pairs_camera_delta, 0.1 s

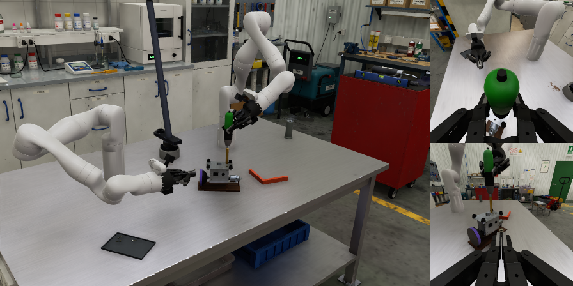R -95 119 1530, 76 -12 64, 64 30 -71, 2. L 60 -66 1656, -77 62 -14, -43 -34 84, 34. Camera 804, 4 -93 -36

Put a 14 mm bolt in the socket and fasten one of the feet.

R: position x=+8 y=-2 z=+7 rotation rx=+0.1 ry=+0.1 rz=+0.1 grip=-2 | L: position x=+0 y=+3 z=+2 rotation rx=+0.4 ry=+0.1 rz=-0.1 grip=-34
